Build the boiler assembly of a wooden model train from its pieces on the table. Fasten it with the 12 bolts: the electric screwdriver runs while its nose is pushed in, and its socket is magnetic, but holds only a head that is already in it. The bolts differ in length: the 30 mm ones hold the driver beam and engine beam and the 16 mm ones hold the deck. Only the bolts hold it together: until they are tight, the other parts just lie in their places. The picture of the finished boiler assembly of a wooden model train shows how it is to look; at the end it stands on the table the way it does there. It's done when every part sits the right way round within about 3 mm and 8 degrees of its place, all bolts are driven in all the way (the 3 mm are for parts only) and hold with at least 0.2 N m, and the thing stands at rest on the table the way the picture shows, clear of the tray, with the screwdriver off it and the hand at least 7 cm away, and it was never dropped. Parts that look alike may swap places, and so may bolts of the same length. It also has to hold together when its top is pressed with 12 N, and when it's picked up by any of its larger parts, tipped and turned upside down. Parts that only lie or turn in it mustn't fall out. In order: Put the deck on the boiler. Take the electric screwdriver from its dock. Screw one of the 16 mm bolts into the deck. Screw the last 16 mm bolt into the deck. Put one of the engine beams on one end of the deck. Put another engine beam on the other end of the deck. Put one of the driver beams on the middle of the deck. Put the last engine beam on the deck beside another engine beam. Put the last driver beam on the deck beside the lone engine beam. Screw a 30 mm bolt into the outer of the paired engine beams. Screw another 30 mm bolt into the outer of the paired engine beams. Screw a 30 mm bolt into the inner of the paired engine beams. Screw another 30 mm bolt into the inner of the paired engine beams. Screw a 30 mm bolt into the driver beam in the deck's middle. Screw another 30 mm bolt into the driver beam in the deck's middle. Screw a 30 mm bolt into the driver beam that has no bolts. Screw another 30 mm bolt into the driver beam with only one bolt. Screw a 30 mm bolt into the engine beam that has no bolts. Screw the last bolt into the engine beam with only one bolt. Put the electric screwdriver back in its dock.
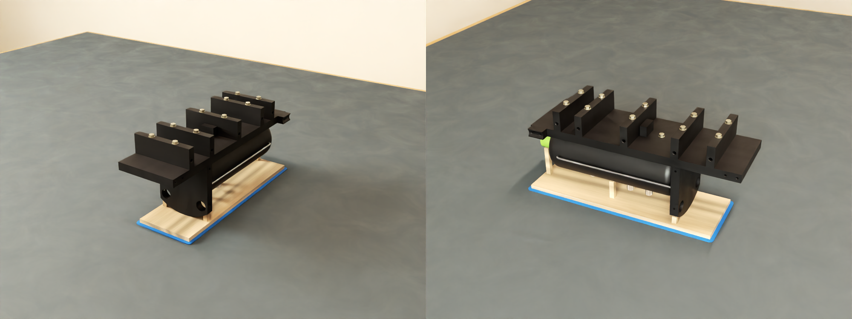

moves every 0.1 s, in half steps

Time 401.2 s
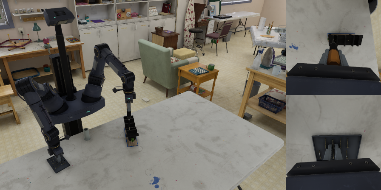C529 R358766502500600501572500431008e332635517 L473694548500600501490499600028e425611606

hold
L499502502
L499502502
L501502502
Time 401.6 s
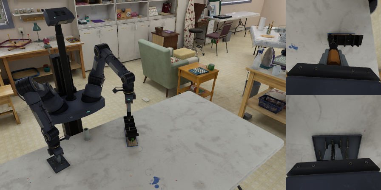C529 R358766502500600501572500431008e332635517 L473695548500600501490499600028e426612606

L501502502
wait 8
L499502502
hold
hold
hold
L501498502
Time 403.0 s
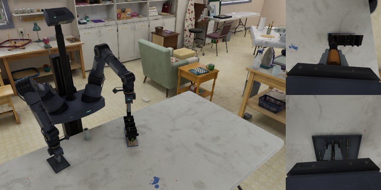C529 R358766502500600501572500431008e332635517 L473695548500600501490499600028e426612606

L501496502
L499492502
L499490502
L499494502
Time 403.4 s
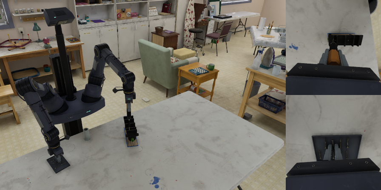C529 R358766502500600501572500431008e332635517 L473695548500600501490499600028e426612606

L499498502
L499500502
L499500502
L499502502
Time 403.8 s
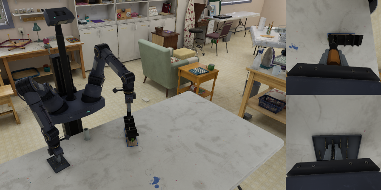C529 R358766502500600501572500431008e332635517 L473695548500600501490499600028e426612606

L499502502
L499502502
L499502502
hold
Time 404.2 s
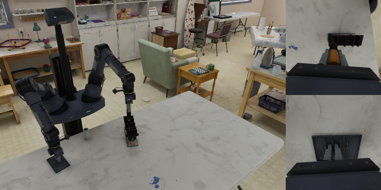C529 R358766502500600501572500431008e332635517 L473696548500600501490499600028e426612606

hold
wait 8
R499500502500500500492
L500500500
L500506500
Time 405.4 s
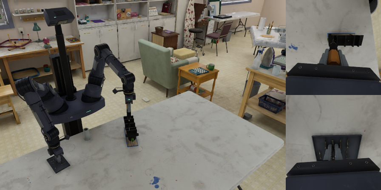C529 R358766502500600501572500431008e332635517 L473696548500600501490499600028e426612606

L500510500
L499514502
L499514502
L499510502
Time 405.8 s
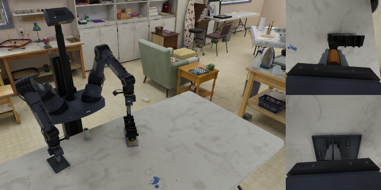C529 R358766502500600501572500431002e332635517 L473700548500600501490499600028e426613605

L499504502
L499502502
hold
L499500502
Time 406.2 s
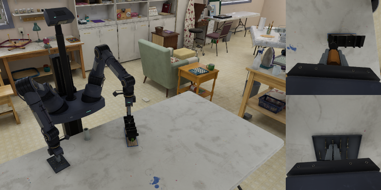C529 R358766502500600501572500431002e332635517 L473701548500600501490499600028e426613604

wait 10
L501498502
hold
L499496502
L497494503
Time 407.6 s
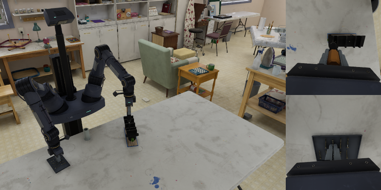C529 R358766502500600501572500431002e332635517 L473701548500600501490499600028e426613604

hold
hold
L501498502
hold
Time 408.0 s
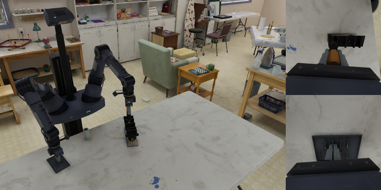C529 R358766502500600501572500431002e332635517 L473701548500600501490499600028e426613604

L499498502
L499498504
hold
L499498502
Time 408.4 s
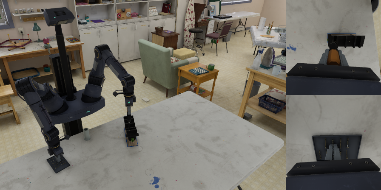C529 R358766502500600501572500431002e332635517 L473701549500600501490499600028e426613605

hold
L496498501
L498498501
L498500501
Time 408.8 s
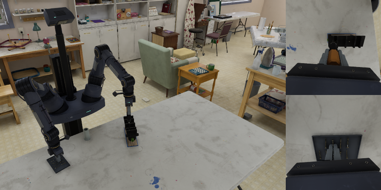C529 R358766502500600501572500431002e332635517 L473701548500600501490499600028e426613604

hold
L499500502
hold
hold
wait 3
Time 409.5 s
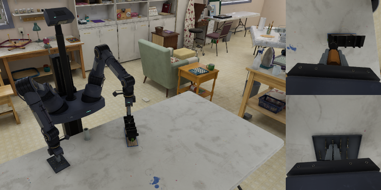C529 R358766502500600501572500431002e332635517 L473701548500600501490499600028e426613604

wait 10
R501498502
R501494502
R501486502 L499504502
R502468501499500498500 L499506502
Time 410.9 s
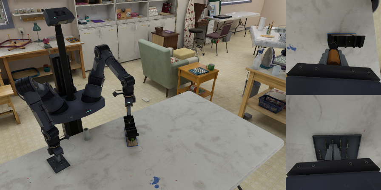C529 R358765502500600501572500431002e332634517 L473701548500600501490499600028e426613604

R504448501500502494500 L499508502
R507426502501504489500
R508410506504506486500e427454535 L499506502
R515400508505508482500
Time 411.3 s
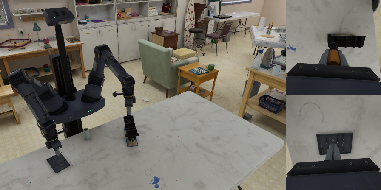C529 R360750503508600502570496429002e320625524 L473702548500600501490499600028e426613604

R521400509507510479500
R528400511508510477500
R536400509507510473500
R544400508508512471500
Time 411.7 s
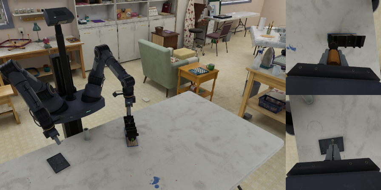C529 R366728504525597505563488423002e307616535 L473702548500600501490499600028e426613604

R552406508512514468500
R559408510515514465500
R562412512514514463500e469496521
R568414514517514458500 L499506502
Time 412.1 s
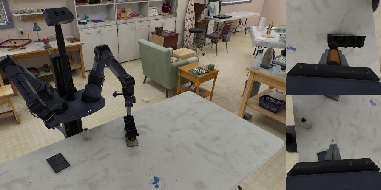C529 R378707506549586510550481416002e300613542 L473702548500600501490499600028e426613604

R573420515519514457500
R583426514522514454500
R590434516526514451500 L499506502
R595440521529514448500
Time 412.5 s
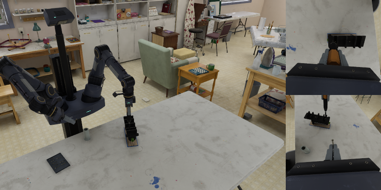C529 R396691509577562516534482408002e296615540 L473702548500600501490499599028e426613604

R595450521529514448500 L499506502
R595464521531512448500e477598403
R593478519529508450500 L499506502
R595492519527506455500
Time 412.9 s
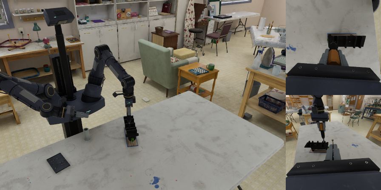C529 R417683514595525519522493403002e293635521 L473702548500600501490499599028e426613604

R591510520522506467500
R587532519513504480500
R578550517506502490500 L499506502499500502500
R569562518
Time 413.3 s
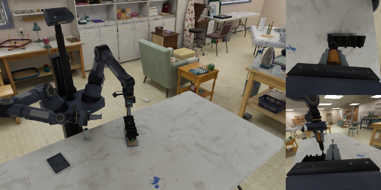C529 R436688517598506519519500402002e302667505 L473702548500600501490499599028e426613604

R561572518500500500500
R552582514
R543590511
R532594510
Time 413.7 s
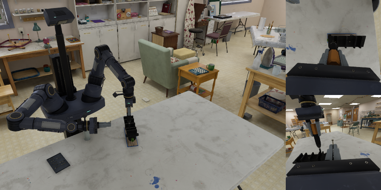C529 R446703519598506519519501402002e313687502 L473703548500600501490499599028e426613604

R524596512
R517596508 L499506502
R512592505
R509576504 L499506502
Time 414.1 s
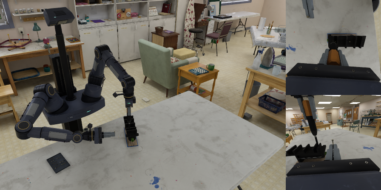C529 R452727521598506519519500402002e319704504 L473703548500600501490499599028e427613604

R507556502
R507530502 L497506503
R505514503
hold
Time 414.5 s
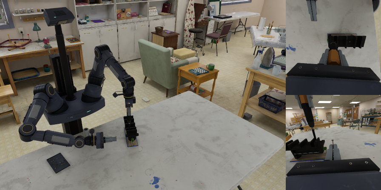C529 R453735521598506519519500402002e321709506 L473703548500600500490500600028e427613604

R502500501
hold
L499506502
hold
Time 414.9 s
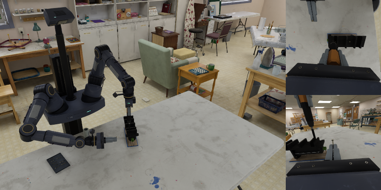C529 R454736521598506519519500402002e321709506 L473703548500600500490500600028e427613604

hold
hold
hold
L499506502
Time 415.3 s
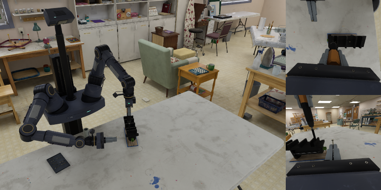C529 R454736521598506519519501402002e321709506 L473703548500600500490500600028e427613604

hold
hold
hold
hold
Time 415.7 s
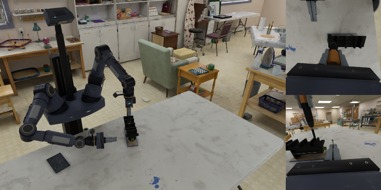C529 R454736521598506519519500402002e321709506 L473703548500600500490500600028e427613604

hold
hold
hold
hold
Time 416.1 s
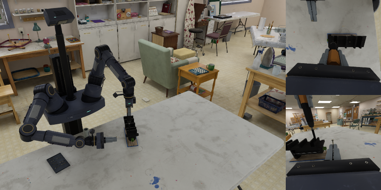C529 R454736521598506519519500402002e321709506 L473703548500600500489500599028e427613604

hold
hold
hold
hold
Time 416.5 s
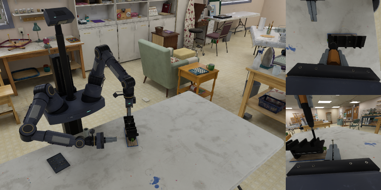C529 R454736521598506519519500402002e321709506 L473703548500600500490500599028e427613604

hold
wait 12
L498500501
L498494501
L496484499500508500500
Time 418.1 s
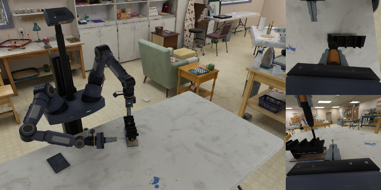C529 R454736521598506519519501402002e321709506 L473703548500600501491499600028e427613604

L493470498500516500500
L486454487499528502500
L479452479499540502500
L477458469500550500500
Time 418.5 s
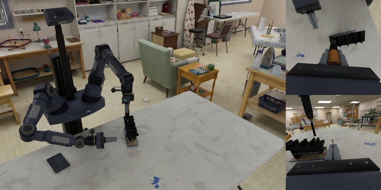C529 R454735521598506519519500402002e321709506 L470694544499600501516499599028e427612606

L473462462499556498500
L469468457500560500500
R499498502 L468472455500558500500
L467478455498558501500
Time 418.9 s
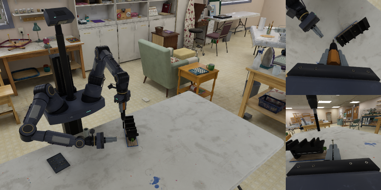C529 R454736521598506519519501402002e321709506 L464688534500600501557499582028e427614603

L466480460498558501500
L466484460500560500500
L470486459500558500500
L473496464500556500500
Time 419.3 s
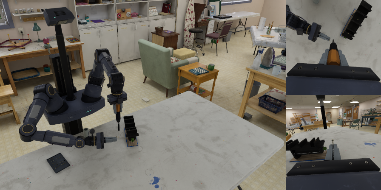C529 R453735521598506519519501402002e321709506 L458685526500600501585500553028e427617598

L477506471498554501500e497520474
L484512480498544501500
L488516487500532500500
L492516494500518500500
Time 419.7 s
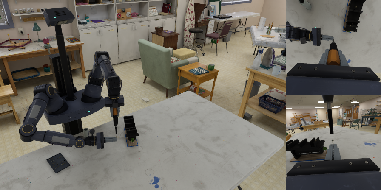C529 R453735521598506519519501402002e321709506 L454689520499600501598500520028e426621594

L496512499
L499508502500502500500
hold
L499500502
